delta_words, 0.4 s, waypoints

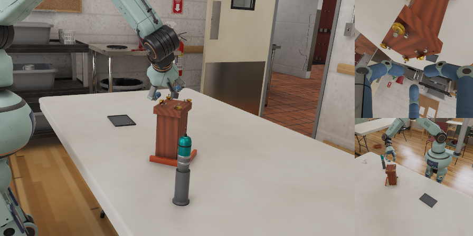R -31 244 1099, 3 66 75, -100 -3 6, 38, tips 0 -27 133, 23 14 132, -23 14 133. Base. Camera 494, 2 29 96, 100 -6 0

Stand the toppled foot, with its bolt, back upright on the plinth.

R right 6 away 6 tipnear 12 ccw 11 tipright 4 open 9t500494501i506502501m494503501 B500500500
